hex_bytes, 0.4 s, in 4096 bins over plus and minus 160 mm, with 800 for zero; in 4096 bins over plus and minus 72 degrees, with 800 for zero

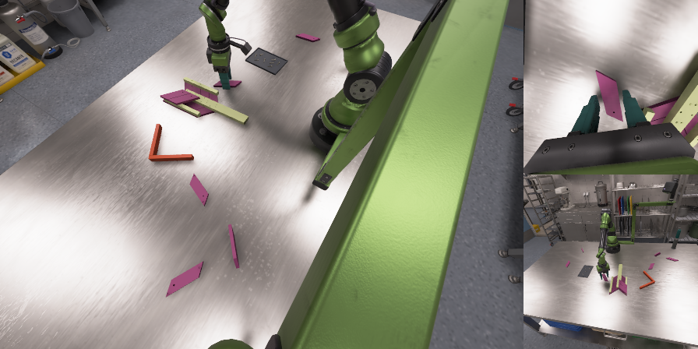R -132 505 604, 0 100 0, -3 0 -100, 42. Camera 1282, 0 92 40, 100 0 0

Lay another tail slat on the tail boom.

7FF7FE8128008008009C1
